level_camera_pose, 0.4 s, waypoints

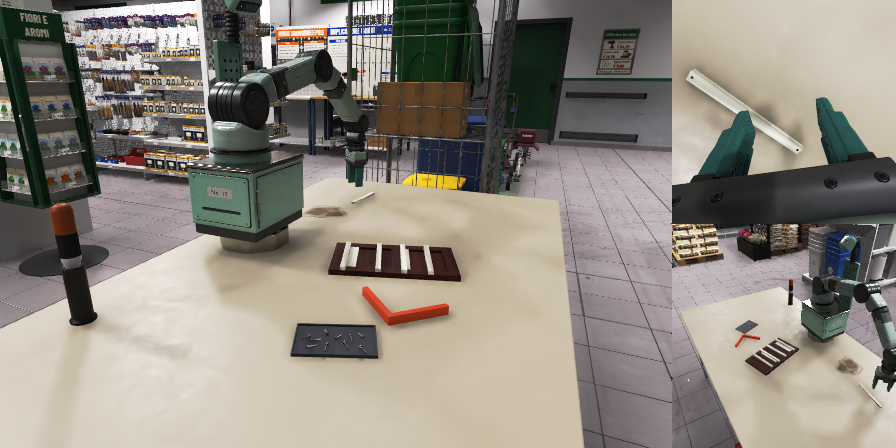R 77 389 1680, 0 100 0, -35 0 94, 62. Camera 450, 0 32 95, 100 0 0
R519597670500600500465500594062

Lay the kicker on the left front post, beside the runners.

R521601658500600500428500570026
